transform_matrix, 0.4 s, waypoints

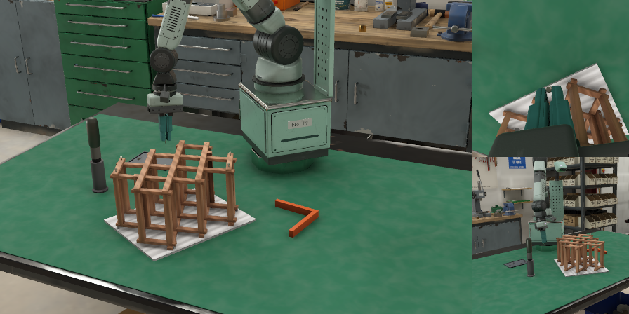R 379 42 161, 8 12 -99, -100 2 -8, 6. Camera 739 1894 896, -27 -88 -40, -95 31 -3
matrix: -0.014 -0.997 0.081 0.379 -0.993 0.023 0.116 0.042 -0.118 -0.079 -0.990 0.161; gripper: 0.006

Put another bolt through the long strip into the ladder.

matrix: 0.276 -0.951 0.137 0.365 -0.952 -0.290 -0.098 0.095 0.133 -0.103 -0.986 0.195; gripper: 0.000
